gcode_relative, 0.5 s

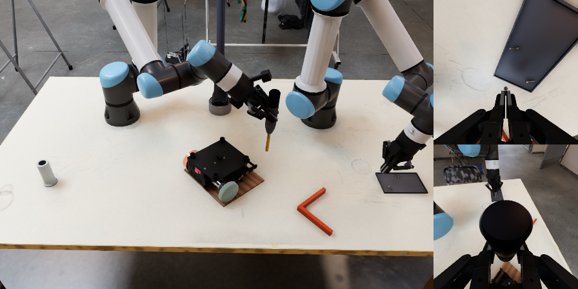R 429 157 290, 13 76 -64, 98 -17 0, 33. L 427 573 69, -4 -27 -96, 90 40 -15, 2. Camera 1334 13 937, -76 -2 -65, -2 100 0

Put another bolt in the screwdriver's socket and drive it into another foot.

T1 G91 G1 X1.6 Y86.4 Z27.3 A0.0 B0.0 C0.0 S23.2
T2 G91 G1 X3.4 Y-51.4 Z10.8 A-9.2 B17.7 C25.7 S0.0
